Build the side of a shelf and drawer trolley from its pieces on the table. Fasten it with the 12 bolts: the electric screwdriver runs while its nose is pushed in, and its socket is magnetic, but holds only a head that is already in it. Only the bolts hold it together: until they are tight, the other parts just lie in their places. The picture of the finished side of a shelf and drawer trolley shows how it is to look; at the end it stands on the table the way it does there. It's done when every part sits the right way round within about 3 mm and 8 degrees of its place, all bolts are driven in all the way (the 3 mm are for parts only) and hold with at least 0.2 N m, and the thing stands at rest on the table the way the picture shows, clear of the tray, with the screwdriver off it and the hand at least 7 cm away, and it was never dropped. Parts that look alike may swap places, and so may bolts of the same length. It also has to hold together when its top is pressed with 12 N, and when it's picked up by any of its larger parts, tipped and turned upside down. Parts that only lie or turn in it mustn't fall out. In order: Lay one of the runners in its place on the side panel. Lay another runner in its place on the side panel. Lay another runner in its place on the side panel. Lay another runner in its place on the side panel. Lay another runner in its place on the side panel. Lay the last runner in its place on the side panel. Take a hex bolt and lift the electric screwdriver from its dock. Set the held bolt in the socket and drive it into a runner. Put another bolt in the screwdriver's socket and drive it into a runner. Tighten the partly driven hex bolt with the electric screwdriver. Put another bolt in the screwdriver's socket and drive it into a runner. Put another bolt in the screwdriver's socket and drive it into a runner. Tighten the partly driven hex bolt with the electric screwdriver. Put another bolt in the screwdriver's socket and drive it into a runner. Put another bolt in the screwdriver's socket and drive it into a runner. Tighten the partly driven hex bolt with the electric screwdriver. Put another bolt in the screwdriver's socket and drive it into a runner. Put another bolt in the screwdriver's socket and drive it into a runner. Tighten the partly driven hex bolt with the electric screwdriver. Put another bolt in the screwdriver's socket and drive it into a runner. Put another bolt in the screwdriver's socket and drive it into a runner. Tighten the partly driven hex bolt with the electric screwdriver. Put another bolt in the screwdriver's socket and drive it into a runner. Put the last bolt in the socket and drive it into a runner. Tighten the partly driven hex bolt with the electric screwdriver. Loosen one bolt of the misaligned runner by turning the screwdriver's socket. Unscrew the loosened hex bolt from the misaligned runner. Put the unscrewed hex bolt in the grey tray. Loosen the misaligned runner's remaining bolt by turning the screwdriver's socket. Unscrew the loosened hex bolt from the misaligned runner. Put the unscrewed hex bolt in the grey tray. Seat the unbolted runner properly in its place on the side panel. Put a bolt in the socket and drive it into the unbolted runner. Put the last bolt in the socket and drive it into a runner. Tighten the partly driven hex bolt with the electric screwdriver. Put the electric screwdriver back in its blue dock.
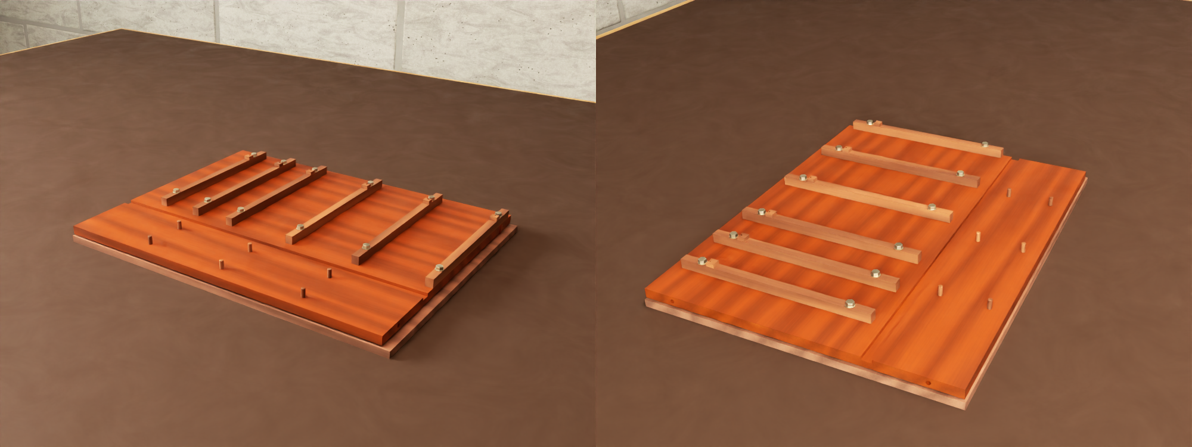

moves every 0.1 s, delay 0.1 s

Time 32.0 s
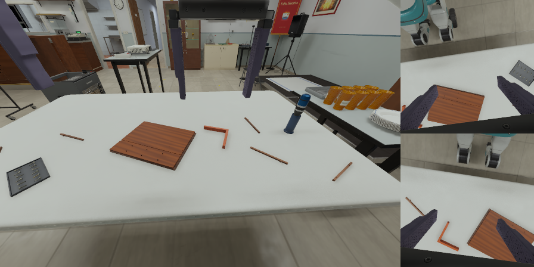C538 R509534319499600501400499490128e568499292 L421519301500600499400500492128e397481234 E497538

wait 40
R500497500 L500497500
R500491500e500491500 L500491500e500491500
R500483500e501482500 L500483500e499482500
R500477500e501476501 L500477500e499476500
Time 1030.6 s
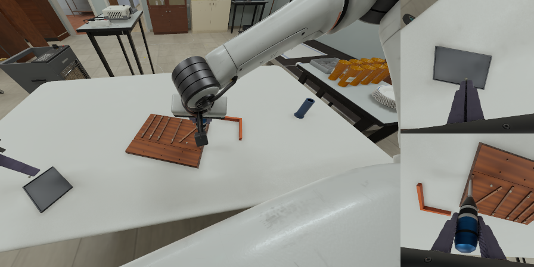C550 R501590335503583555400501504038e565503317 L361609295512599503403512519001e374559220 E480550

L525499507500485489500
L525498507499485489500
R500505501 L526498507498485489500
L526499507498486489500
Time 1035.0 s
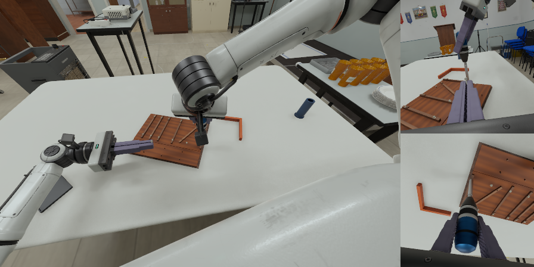C550 R501590335502584555400500504038e565503316 L455602316595512528528500404001e395593224 E480550

hold
hold
hold
hold
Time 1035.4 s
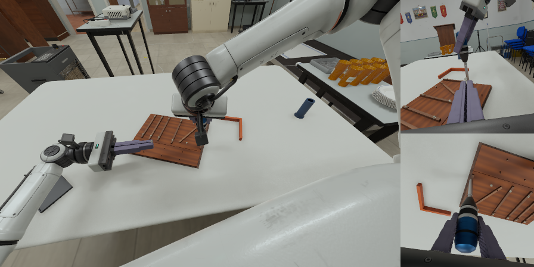C550 R501590335503584555400500504038e565503316 L455602316595512528528500404001e395593224 E480550

hold
hold
hold
hold
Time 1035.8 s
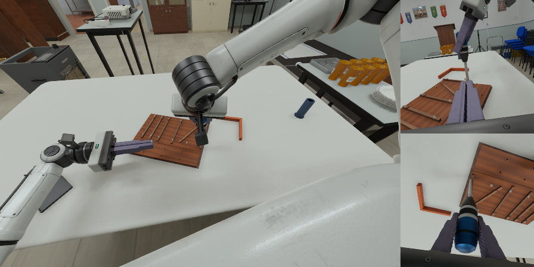C550 R501590335503584555400500504038e565503316 L455602316595512528528500404001e395593224 E480550

hold
hold
hold
hold
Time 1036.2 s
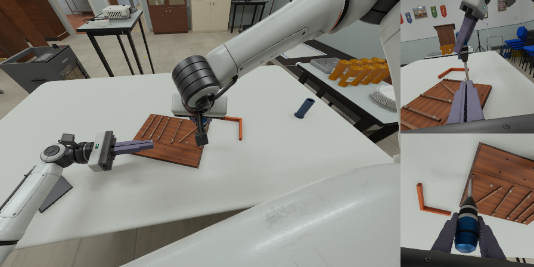C550 R501590335503584555400500504038e565503316 L455602316595512528528500404001e395593224 E480550

hold
hold
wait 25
R497500499501500498500
R492501498502500493500
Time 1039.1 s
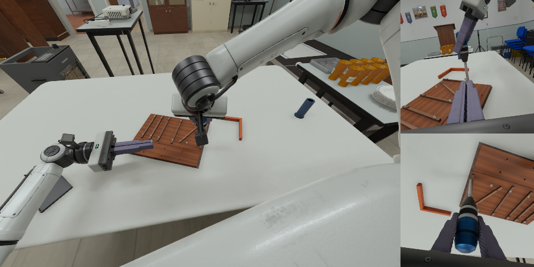C550 R501590335503584555400501504038e565503316 L455602316595512528528500404001e395593224 E480550

R488502497503500489500
R486503496504500487500
R486504496505499486500
R487505496505499486500
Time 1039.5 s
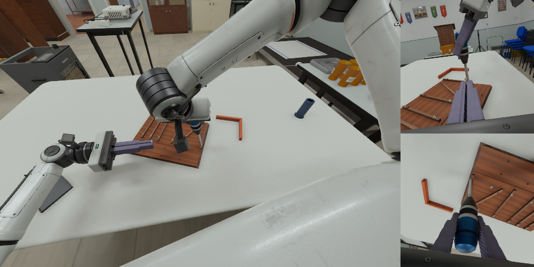C550 R496590333518579559402518505038e549502315 L455602317595512528528500404001e395593224 E480550

R489504496504500487500
R491503497503500489500
R495499498502499492500
R499491499
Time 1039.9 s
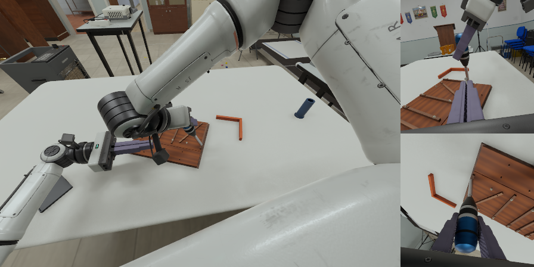C550 R491591332531571563407535506038e531504311 L455602316595512528528500404001e395593224 E480550

R494482498500500501500
R482477496498501506500
R472472493497501509500
R465468491497501512500
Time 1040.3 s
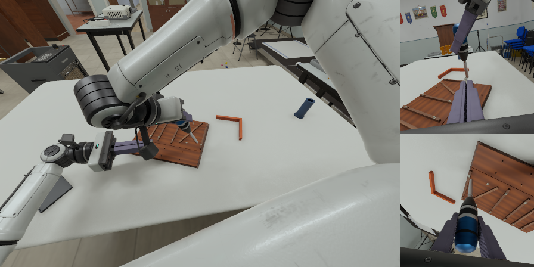C550 R485583330528573562405531506038e530502309 L455602316595512528528500404001e395593224 E480550

R462465489497501513500
R462464488497501513500
R464466489497501513500e497488490
R467471491497501512500
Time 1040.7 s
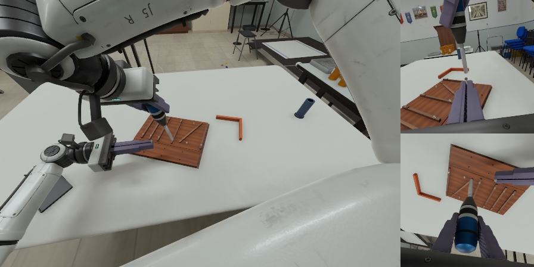C550 R468568325514581557401513507038e529497306 L455602316595512528528500404001e395593224 E480550

R474484493498501509500
R485502496499500506500
R493509498
hold
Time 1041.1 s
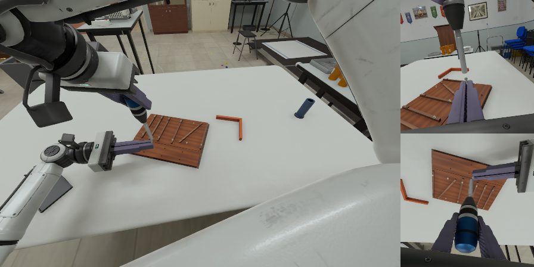C550 R459565322505584554400501507038e527496304 L455602316595512528528500404001e395593224 E480550

L500499500
hold
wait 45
R499500500
R498501500
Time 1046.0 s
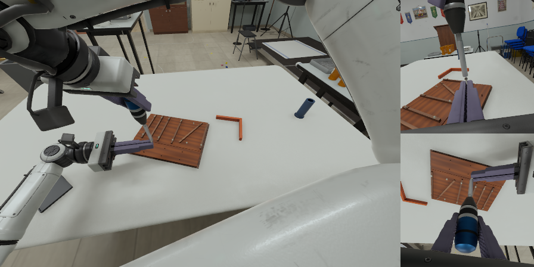C550 R459565322505584554400501507038e526496304 L455602317595512528528500404001e395593224 E480550

R498502499500498500500
R499502499500496500500
R500501500500494500500
R499501500500491501500
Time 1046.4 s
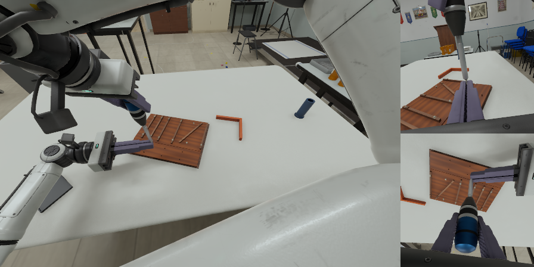C550 R458566321503584554400501504038e526497304 L455602317595512528528500404001e395593224 E480550

R497500500500486500500
R497499499500483500500 L500499499
R497499499500482500500
R497499499500481500500
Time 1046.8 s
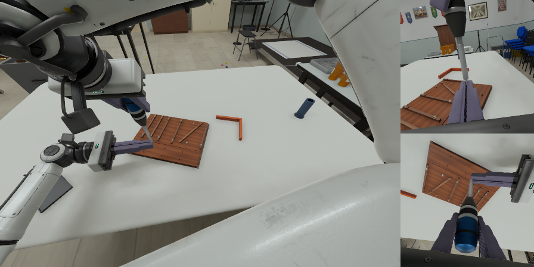C550 R457567322492584554401501484038e532497307 L455602317595512528528500404001e395593224 E480550

R497499499500481500500
R497499499500482500500
R498499499500482500500
R498499499500481500500
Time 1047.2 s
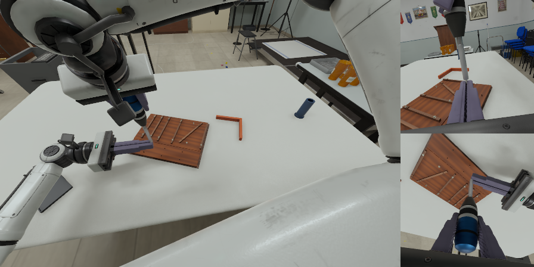C550 R456567322477584549410501456038e541499312 L455602316595512528528500404001e395593224 E480550

R498499498500481500500
R498499498500482500500e518505505
R497498498500482500500
R498498498500482500500
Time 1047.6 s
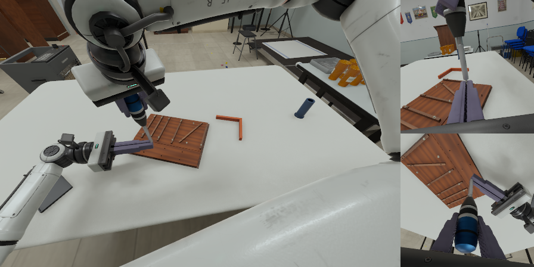C550 R455567321464584540426500432038e549502315 L455602316595512528528500404001e395593224 E480550

R498498498501481500500
R498499498500481501500
R499499498500482501500
R499498497501483500500
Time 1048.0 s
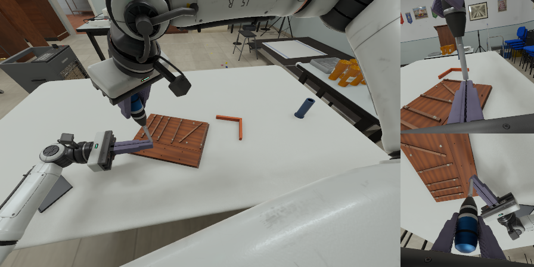C550 R454567321454584528449500414038e557507318 L455601316595512528528500404001e395593224 E480550

R499498497501486500500
R499499499500492500500
R500499501500504500500
R501499502501510501500
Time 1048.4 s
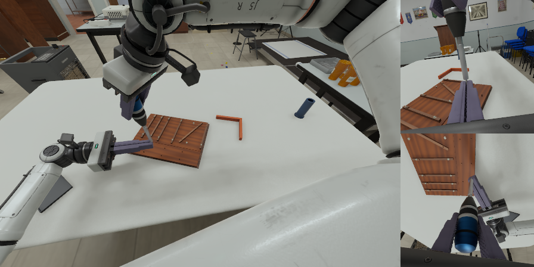C550 R454567320449584518467500406038e560511320 L455601316595512528528500404001e395593224 E480550

R501499501501507501500
hold
R500499500
hold
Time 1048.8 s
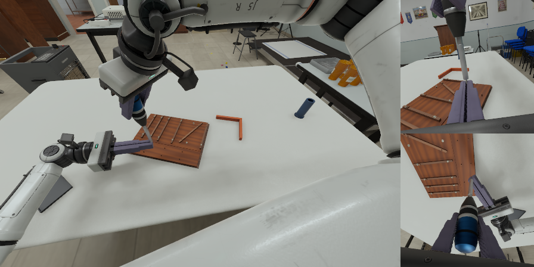C550 R454567321450584523458500409038e559509319 L455602316595512528528500404001e395593224 E480550

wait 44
L500500500500500500514
L500500500500500500510
hold
hold
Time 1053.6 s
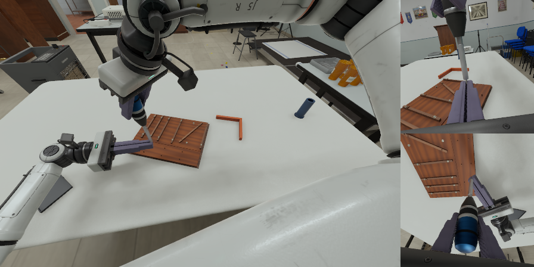C550 R454567321450584523458500409038e559509319 L455602316595512528528500404001e395593224 E480550

hold
hold
R502499500 L499500500
R508497503 L494499498
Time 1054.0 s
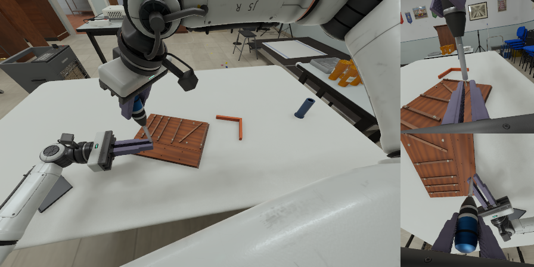C550 R454567321450584523458500409038e559509319 L455602316595512528528500404011e395593224 E480550

R515496507500502499500 L486498495500500501500
R524501517500507499500e520499498 L475497491499499504500
R531507526500511500500 L467497487498498507500
R537509531500514500500 L463496483497497511500
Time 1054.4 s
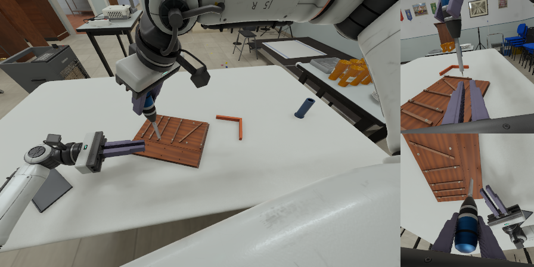C550 R462567326452584527452500412038e565509319 L447600313594516529529500404011e392591221 E480550

R540510534500516500500 L462495480497497514500
R540511535500516500500e527505496 L461495479496496516500
R540511535500516499500 L461496480496496516500
R540510534500516499500 L461497480496497516500
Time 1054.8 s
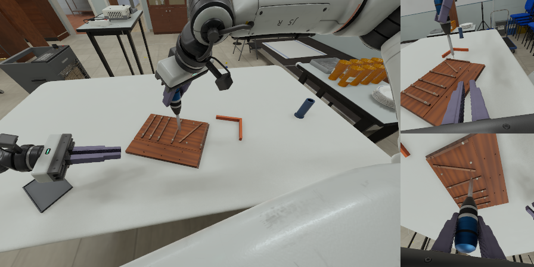C550 R479573342459584537433500426038e578513318 L430598304586538533535502406011e382581210 E480550

R540510534500516500500 L461498480496497516500
R540509533500516500500 L461496480496496516500
R538510531500515500500 L462496480497496515500
R531511526500513500500 L465496482497497514500
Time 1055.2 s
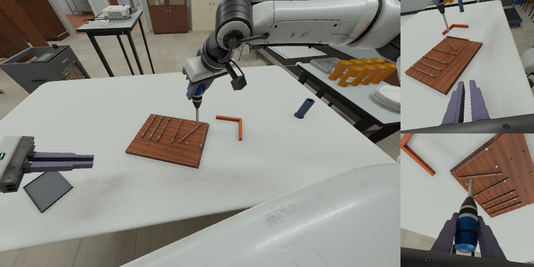C550 R496577357470584545417500445038e588517316 L412597295572560535540505409011e375568200 E480550

R524513520500510499500e508504497 L469497484497497512500
R514515511500506499500 L476498488497498509500
R505514504 L485499491498499506500
R501509501 L493499496
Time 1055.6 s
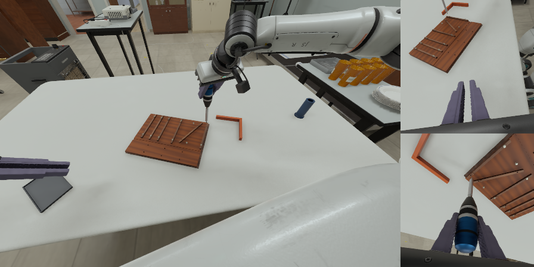C550 R505584364476584549410500456038e592520315 L401595288560572535543508410011e372558193 E480550

L498499498500500501500
R500499499
L500500500
hold
hold
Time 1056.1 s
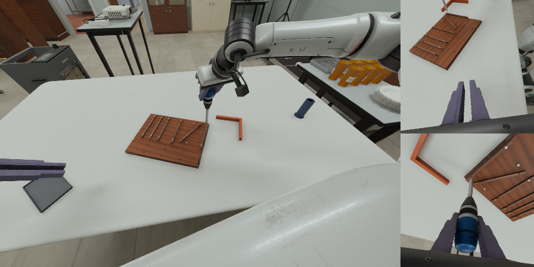C550 R505585364476584549410500456038e592521316 L400594287558573535543508410011e372557192 E480550

hold
hold
hold
hold
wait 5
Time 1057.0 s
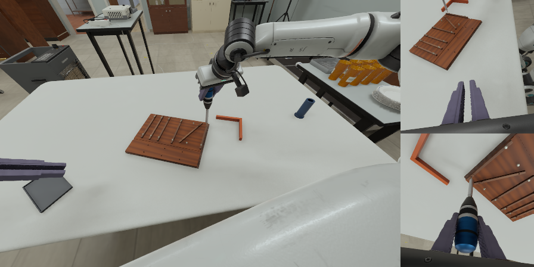C550 R505585364476584549410500456038e592521316 L400594287558573535543508410011e372557192 E480550

hold
hold
hold
hold
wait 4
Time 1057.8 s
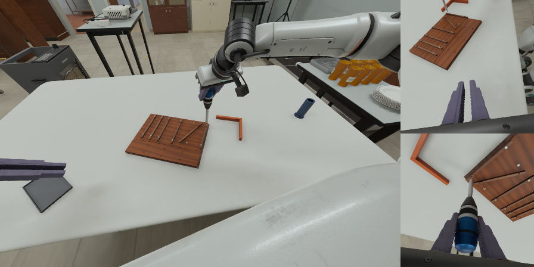C550 R505585364476584549410500456038e592521316 L400594287558573535543508410011e372557192 E480550

hold
hold
hold
hold
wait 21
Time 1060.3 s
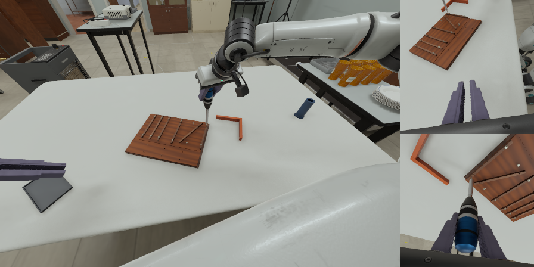C550 R505585364476584549410500456038e592521316 L400594287558573535543508410011e372557192 E480550

R501501500
R501503501
R501503501
R502502501
R502501499
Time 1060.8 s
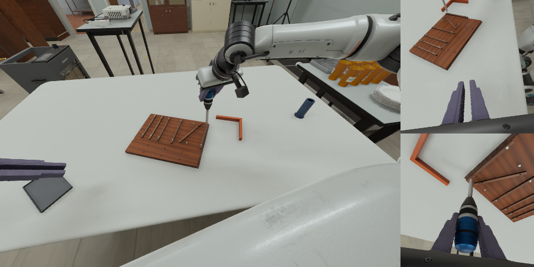C550 R505587365476584549410500456038e592521316 L400594287558573535543508410011e372557192 E480550

R500500497
R499500498
R497500500500500500500
R498501502
